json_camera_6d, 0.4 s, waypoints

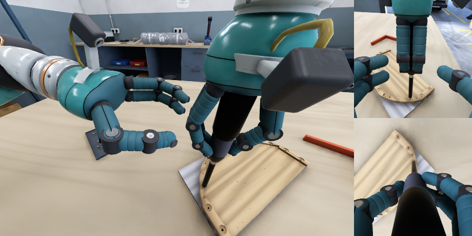R 67 40 177, -5 81 58, -98 -16 14, 18, tips 0 -17 144, 12 19 146, -12 18 146. L -1 0 163, 95 32 -1, -21 58 -79, 62, tips 0 40 139, 12 -39 140, -12 -39 140. Base. Head 12 36. Camera 298, 0 -81 -59
{"right": {"position": [0.067, 0.040, 0.177], "rotation": [-0.206, 0.559, -0.803, -0.977, -0.159, 0.140], "gripper": 0.018, "thumb": [0.000, -0.017, 0.144], "index": [0.012, 0.019, 0.146], "middle": [-0.012, 0.018, 0.146]}, "left": {"position": [-0.001, 0.000, 0.163], "rotation": [0.242, -0.749, -0.617, -0.207, 0.581, -0.787], "gripper": 0.062, "thumb": [0.000, 0.040, 0.139], "index": [0.012, -0.039, 0.140], "middle": [-0.012, -0.039, 0.140]}, "base": [0.000, 0.000, 0.000], "head": [0.205, 0.629]}

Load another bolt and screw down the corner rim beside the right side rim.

{"right": {"position": [0.066, 0.041, 0.178], "rotation": [-0.206, 0.559, -0.803, -0.977, -0.160, 0.140], "gripper": 0.004, "thumb": [0.000, 0.012, 0.128], "index": [0.012, -0.007, 0.134], "middle": [-0.012, -0.004, 0.137]}, "left": {"position": [-0.001, 0.000, 0.163], "rotation": [0.242, -0.749, -0.617, -0.207, 0.581, -0.787], "gripper": 0.061, "thumb": [0.000, 0.040, 0.139], "index": [0.012, -0.038, 0.140], "middle": [-0.012, -0.038, 0.140]}, "base": [0.000, 0.000, 0.000], "head": [0.204, 0.629]}
